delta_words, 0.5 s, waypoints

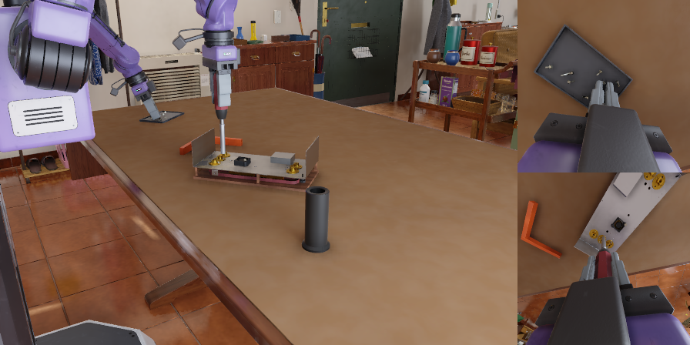R -92 216 1065, -1 100 0, 44 0 -90, 28. L -371 376 1602, 38 93 4, 11 0 -99, 7. Base. Camera 1155, -1 35 94, 100 2 0

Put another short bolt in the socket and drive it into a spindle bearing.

R up 1 close 28 L right 0 close 7 B500500500
